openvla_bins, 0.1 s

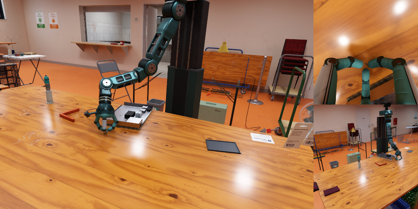R -264 143 1017, -4 94 34, -13 -34 93, 15, tips 0 -16 136, 13 8 136, -13 8 136. Base. Camera 494, 5 -94 -34

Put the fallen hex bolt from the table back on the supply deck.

127 130 129 128 128 128 25 128 128 128 128 128 128 128 128 128 128 128 128
